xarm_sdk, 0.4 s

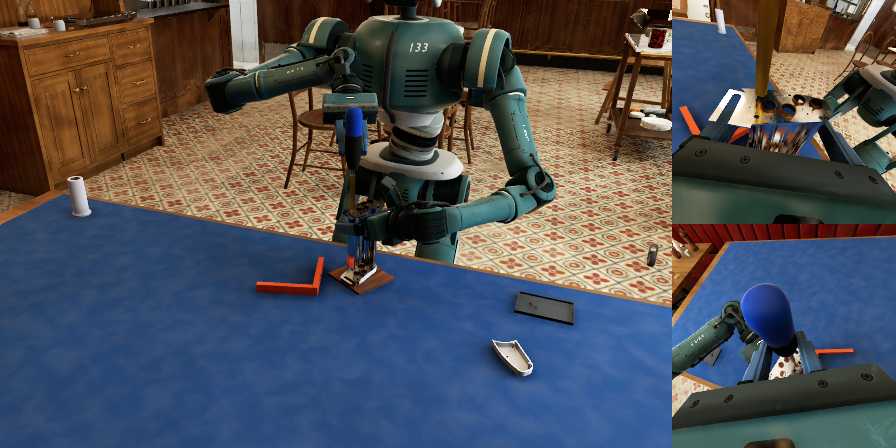R 432 35 307, 67 39 -64, 50 -87 0, 34. L 406 47 136, -44 -83 -34, -89 46 1, 100. Base. Camera 1423 457 670, -81 -37 -44, -42 91 1
right.set_servo_cartesian([432.4, 35.4, 306.5, -179.8, -50.5, 29.8])
right.set_gripper_position(264)
left.set_servo_cartesian([406.0, 46.8, 136.4, 179.1, -70.2, -116.7])
left.set_gripper_position(772)
base.move(0.0, 0.0, 0.0)

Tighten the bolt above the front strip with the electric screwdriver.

right.set_servo_cartesian([432.3, 35.2, 306.6, -180.0, -50.3, 29.9])
right.set_gripper_position(2)
left.set_servo_cartesian([405.9, 46.8, 136.4, 179.2, -70.2, -116.7])
base.move(0.1, -0.1, 0.0)
